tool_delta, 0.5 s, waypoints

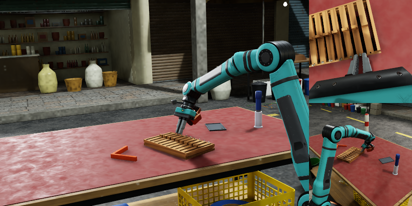R 105 487 1758, -36 89 -29, -62 0 78, 12. Base. Camera 532, -1 19 98, 100 5 0

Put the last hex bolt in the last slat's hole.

R477496470504503493500 B500499500
